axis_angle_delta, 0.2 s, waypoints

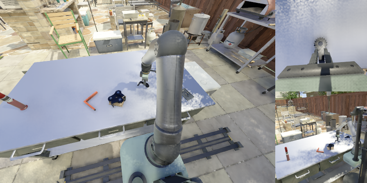R 546 -62 55, -1 0 -100, -93 37 1, 20. Base. Head -13 52. Camera 6 132 651, 60 -14 -79, -23 -97 0

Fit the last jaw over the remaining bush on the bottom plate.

position: -0.2 0.8 2.5; rotation: 0.09 0.36 -0.93 2.7; gripper: 1.0
base: 0.0 0.0 0.0
